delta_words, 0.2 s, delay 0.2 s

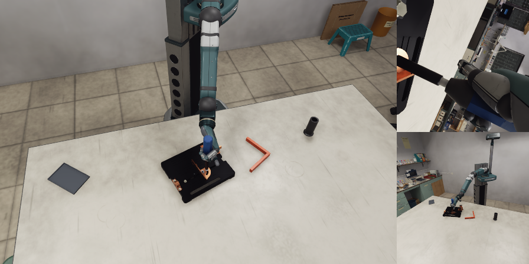R 5 904 613, -61 39 -69, 75 -1 -66, 0, tips 64 96 79, 21 37 85, 5 31 72. Base. Camera 1047, 0 76 65, 100 0 0

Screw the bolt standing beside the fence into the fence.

R left 1 down 3 tipaway 0t500499501i500500490m500504490 B500500500
